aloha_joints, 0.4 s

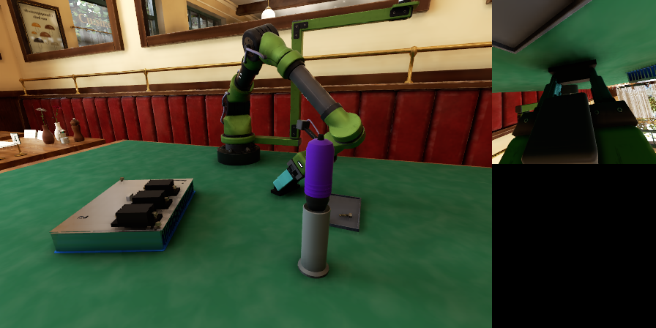R joints -39 54 21 85 -57 111 -33, 232 257 30, -30 -64 -71, 91 -42 0, 57. Camera 831 410 283, -86 -40 -31, -41 91 -4
[-0.681, 0.934, 0.372, 1.477, -0.995, 1.942, -0.579, 0.60]

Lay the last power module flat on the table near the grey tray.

[-0.680, 0.944, 0.372, 1.474, -0.988, 1.936, -0.571, 0.72]
